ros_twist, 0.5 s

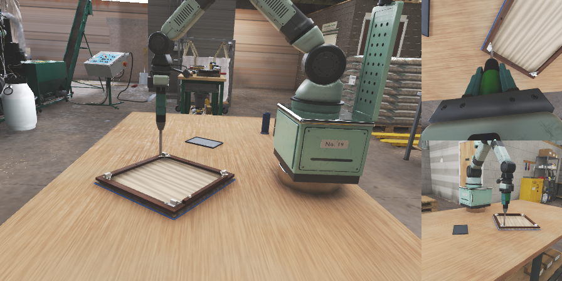R 506 -131 192, 0 1 -100, -9 100 1, 35. Camera 373 879 396, -4 -96 -29, -100 3 5

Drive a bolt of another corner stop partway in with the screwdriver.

twist: {linear: {x: 0.000, y: 0.003, z: 0.001}, angular: {x: 0.00, y: 0.00, z: 0.00}}
gripper: {position: 0.025}
